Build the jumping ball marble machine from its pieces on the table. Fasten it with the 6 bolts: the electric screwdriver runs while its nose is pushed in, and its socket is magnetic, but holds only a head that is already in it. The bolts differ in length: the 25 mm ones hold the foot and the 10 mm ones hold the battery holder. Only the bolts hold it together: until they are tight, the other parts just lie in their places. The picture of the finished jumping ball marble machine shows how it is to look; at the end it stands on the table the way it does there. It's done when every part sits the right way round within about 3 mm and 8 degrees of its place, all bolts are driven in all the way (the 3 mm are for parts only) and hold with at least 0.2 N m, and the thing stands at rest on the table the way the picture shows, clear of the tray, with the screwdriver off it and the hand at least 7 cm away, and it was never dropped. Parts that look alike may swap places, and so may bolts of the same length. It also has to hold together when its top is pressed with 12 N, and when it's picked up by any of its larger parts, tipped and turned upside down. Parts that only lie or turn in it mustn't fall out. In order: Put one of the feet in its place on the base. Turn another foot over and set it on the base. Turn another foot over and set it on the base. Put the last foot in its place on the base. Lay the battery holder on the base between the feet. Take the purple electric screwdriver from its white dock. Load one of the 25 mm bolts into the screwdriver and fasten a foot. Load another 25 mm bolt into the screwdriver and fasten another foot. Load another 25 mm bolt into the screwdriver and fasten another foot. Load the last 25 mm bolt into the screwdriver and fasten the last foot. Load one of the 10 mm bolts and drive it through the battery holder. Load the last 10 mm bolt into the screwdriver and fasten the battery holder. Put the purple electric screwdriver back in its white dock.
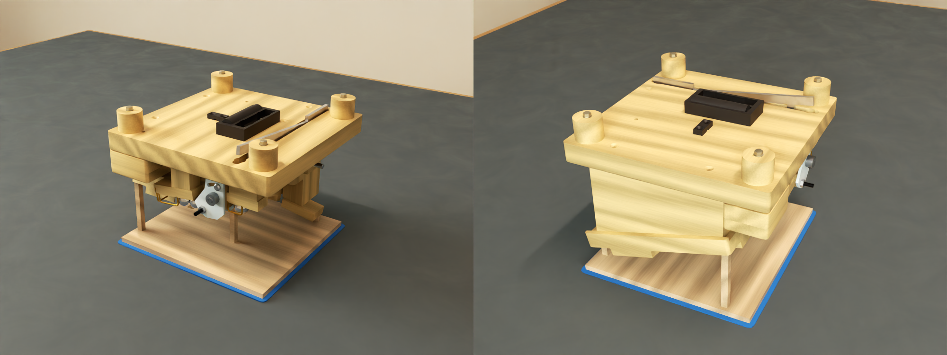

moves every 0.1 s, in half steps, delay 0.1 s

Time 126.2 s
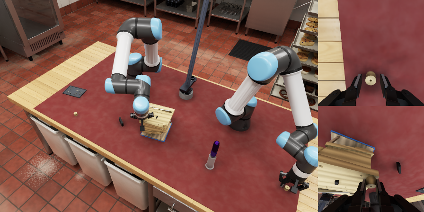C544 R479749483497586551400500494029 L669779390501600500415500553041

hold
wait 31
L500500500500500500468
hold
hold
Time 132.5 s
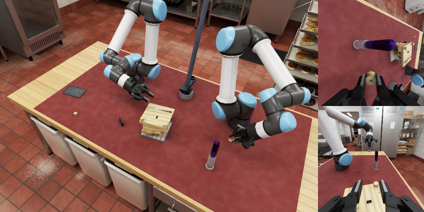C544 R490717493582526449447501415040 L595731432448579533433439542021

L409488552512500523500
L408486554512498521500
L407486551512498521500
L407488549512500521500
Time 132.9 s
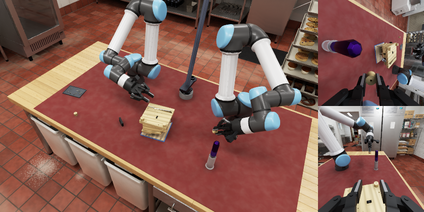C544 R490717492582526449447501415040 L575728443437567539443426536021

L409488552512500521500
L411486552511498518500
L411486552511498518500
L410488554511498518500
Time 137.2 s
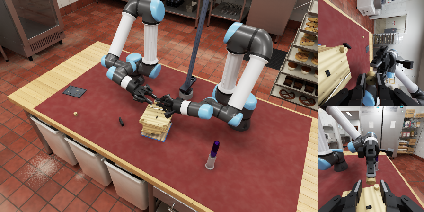C544 R495719490582527450447501415040 L502719485418526551478403514021

R512504492
R507502495
hold
hold
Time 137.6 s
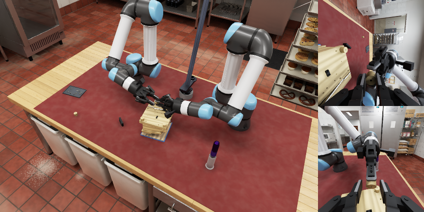C544 R497719488582527450447501415040 L502719485418526551478403514021

R500500500500500500469
hold
hold
R500500500
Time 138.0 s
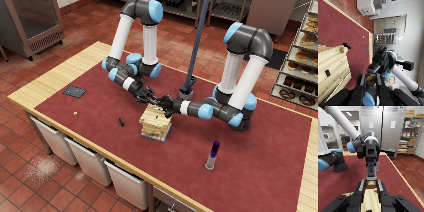C544 R497720488582527449447501415022 L502719485418526551478403514021

hold
hold
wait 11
L500500500500500500519
hold
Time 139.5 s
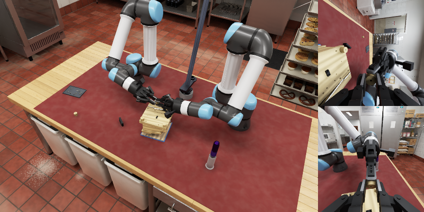C544 R497720488582526449447501415021 L502719485418526551478403514029

hold
hold
hold
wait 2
L512496490
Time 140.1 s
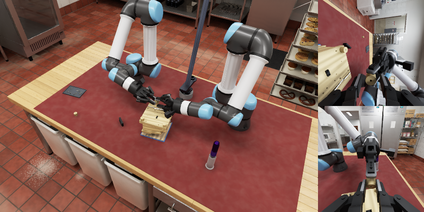C544 R497720488582527450447501415021 L502719485418526551478403514041

L531490477500500498500
R494504509507502503500 L549492469494500489500
R486508520520504510500 L560498463484500477500
R484512530531506518500 L569502458476500465500
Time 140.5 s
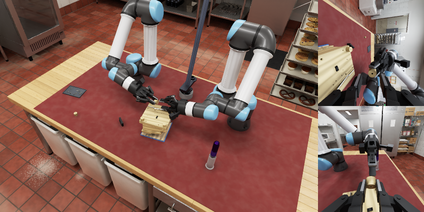C544 R496720490581531450446505416021 L511718479420534549471406518041

R489516535544508527500 L578508456470500454500
R494518533553510533500 L582514455468500445500
R494518531555512533500 L578516456466500443500
R497516528555514533500 L572516455464500442500
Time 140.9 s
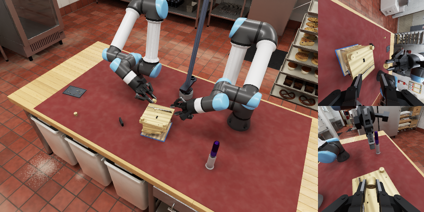C544 R494724497570558460440520423021 L526720470435564540445423534041

R497514526555514533500 L572516453464500444500
R497516526552516535500 L575516451464500444500
R495516524552518535500 L575514449464500444500
R496516522553520533500 L575514451467500447500
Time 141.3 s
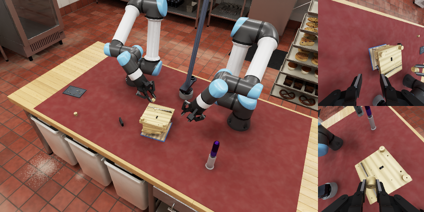C544 R493728503549585481425530441021 L542724461466592520422460549041

R496518522551520532500 L572514453471500452500
R498520522549520532500 L563512459477500463500
R500522522551524532500 L549508467483500474500
R499524524548526534500 L531506477489498484500
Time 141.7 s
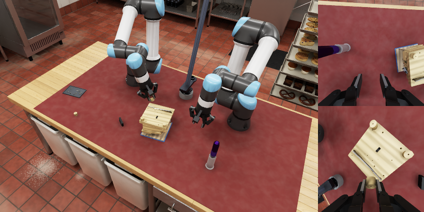C544 R492732508524596513409527469021 L557726451496600502415496553041

R497528524547526533500 L512502488
R495532524545528533500
R495538526545530533500
R498540522537526528500
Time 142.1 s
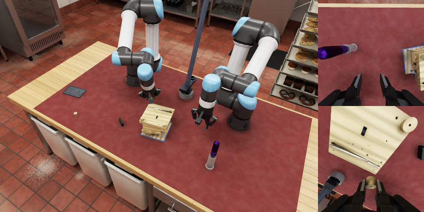C544 R491738514506591541400508495021 L559727450500600500415500552041

R500542512523518517500
R501532504509508508500
R500516500
R500504500500500500500
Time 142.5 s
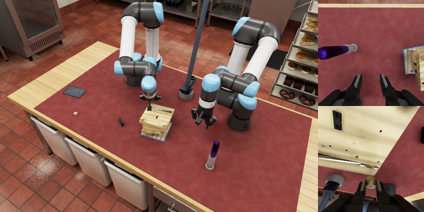C544 R491744516502586551400500504021 L559727449500600499415500552041

hold
hold
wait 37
R500504500
R500510498
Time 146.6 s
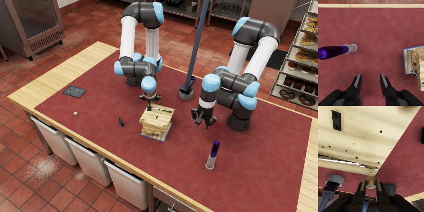C544 R491744516502586551400500504021 L559727449500600499415500552041

R500514498
R500514498
R500512500
R500508500
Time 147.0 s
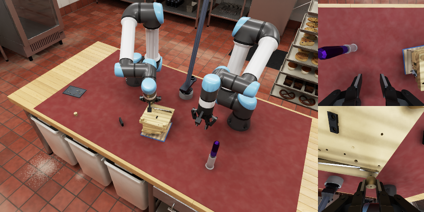C544 R491747515502586551400500504021 L559727449500600499415500552041

R500506500
R500504500
R500504500
hold
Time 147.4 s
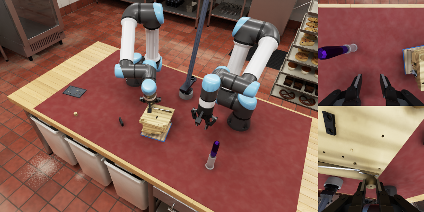C544 R491748516502586551400500504021 L559727449500600499415500552041

R500500500500500500514
R500500500500500500510
hold
hold
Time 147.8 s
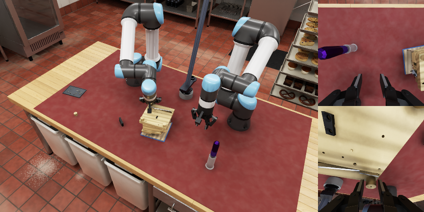C544 R491749515502586551400500504031 L559727449500600499415500552041

hold
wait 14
R496486501
R491464502
R467458504498502500500
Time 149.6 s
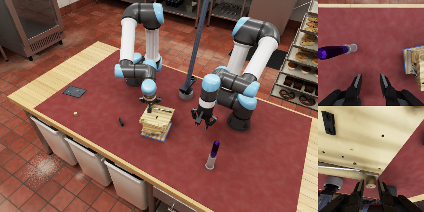C544 R491748516502586551400500504032 L559727449500600499415500552041

R432470505496506501509
R407490505492508500500
R397504507492508500500
R395512508491508502500
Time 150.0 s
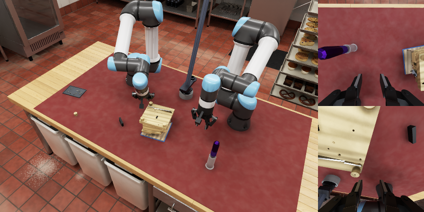C544 R478741516504588547400500507040 L559727449500600499415500552041

R395512506489510502500
R397510505487512504500 L500500500
R395512504487512504500
R398512503487512506500
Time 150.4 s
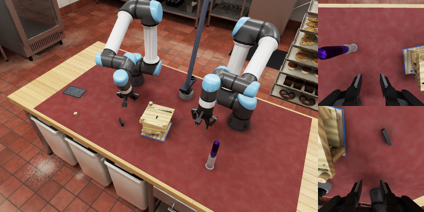C544 R456744518507591540401501515041 L559727449500600499415500552041

R398516501487512506500
R398516503487512506500
R393514504485514505500
R393512506485514505500
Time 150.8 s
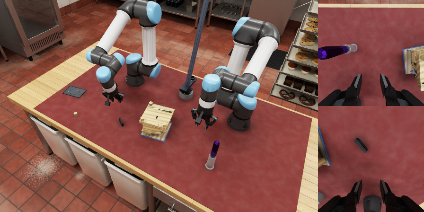C544 R434747518509595531403501525041 L559727449500600499415500552041

R397514507486514508500
R399516505486514508500
R397516505486514508500
R397516505486512508500
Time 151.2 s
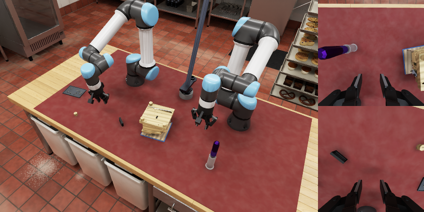C544 R408750519508598518407501537041 L559727449500600499415500552041

R397516505488512508500
R393516506488512508500
R395516506489512506500
R397522507491510506500
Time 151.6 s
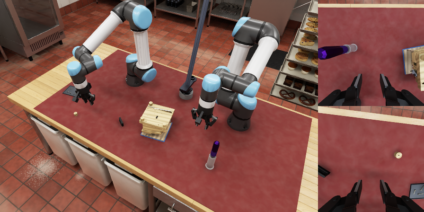C544 R389753520505599510410501544041 L559727449500600499415500552041

R400532509491510506500
R419548507493508507500
R440566503493508507500
R467566500
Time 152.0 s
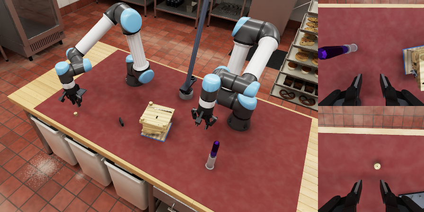C544 R368760522503600503414501550041 L559727449500600499415500552041

R488556500497502504500
R500532498
R502516498
hold
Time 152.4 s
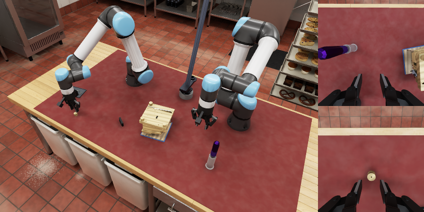C544 R364771522501600501415500552041 L559727449500600499415500552041

R500500500
hold
R500500500
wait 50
R500502500
R500510500
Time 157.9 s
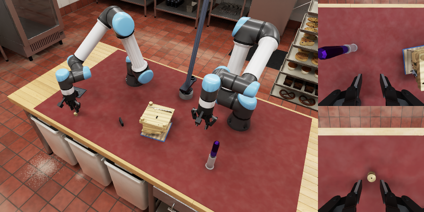C544 R364772522500600501415500552041 L559727449500600499415500552041

R498518502
R498520502
R498518502
R498516500
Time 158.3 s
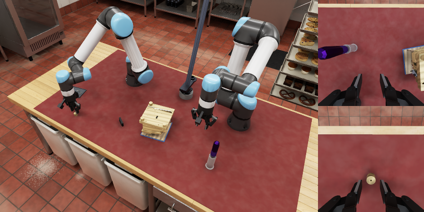C544 R364775522500600501415500552041 L559727449500600499415500552041

R498516498
R500514498
R500514500
hold
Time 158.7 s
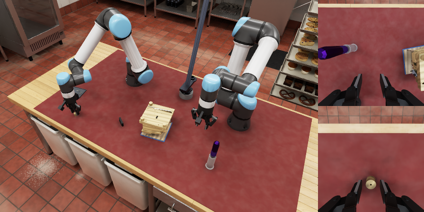C544 R364778522501600501415500552041 L559727449500600499415500552041

hold
hold
hold
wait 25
R500500500500500500469
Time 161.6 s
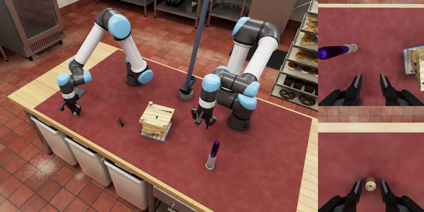C544 R363779522500600501415500552041 L559727449500600499415500552041

hold
hold
hold
L503500496
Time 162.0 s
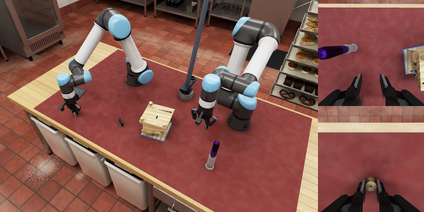C544 R363779522500600501415500552022 L559727449500600499415500552041

L511494484
R500494500 L520488469
R500474500 L529480453
R500448502 L538476440500500500510
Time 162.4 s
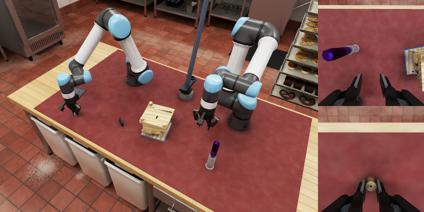C544 R364779522500600501415500552022 L561725446500600499415500552041

R500420502 L543476435
R504404501 L542478433
R517400497 L536482438
R536406493 L528490448
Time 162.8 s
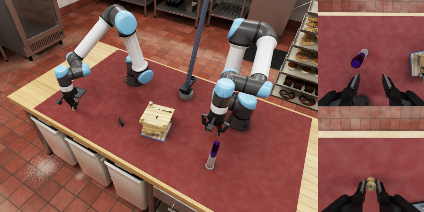C544 R364763522500600500415500552022 L570720432499600500415500552050

R561424489 L519504465
R582448487 L510512480
R596470488 L504510491
R604484488
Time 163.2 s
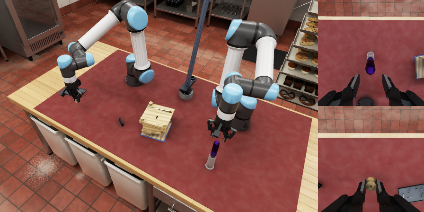C544 R376747520500600500415500552022 L575720424499600500415500552051

R608490488
R607492486
R607494486
R608498488
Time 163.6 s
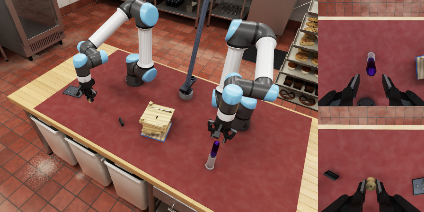C544 R399744518499600501415499552022 L575721424500600499415500552051

R608496488
R606494488
R608494488
R606494490
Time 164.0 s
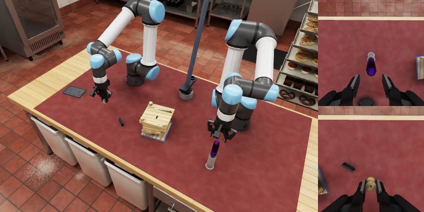C544 R422743515499600501415499552022 L575721424500600499415500552051

R604492489
R604492488
R602494487
R604494488
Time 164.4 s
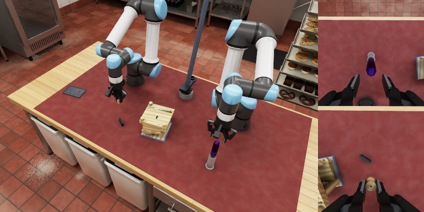C544 R447741513499600501415499552022 L575721424500600499415500552051

R604494488
R604494488
R604494488
R603496485
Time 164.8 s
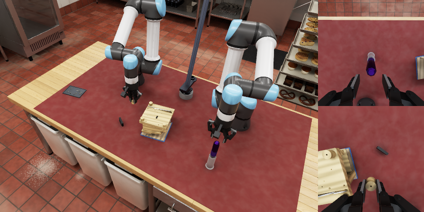C544 R469740511499600501415498552022 L575721424500600499415500552051

R605494484
R607492484
R609492486
R608494488
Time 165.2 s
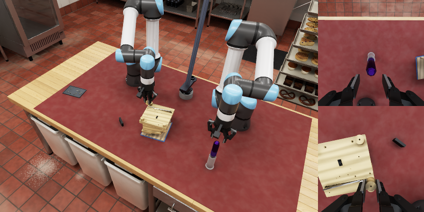C544 R489739508499600501415498552022 L575721424500600499415500552051

R606496488
R602498487
R594508486
R582518487
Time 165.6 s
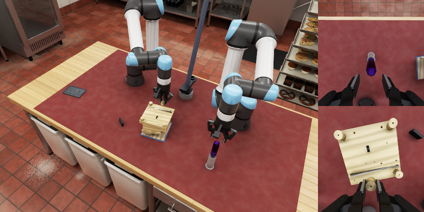C544 R512738506498600501415498552022 L575721424500600499415500552051

R551532491
R521536496
R505524497
hold
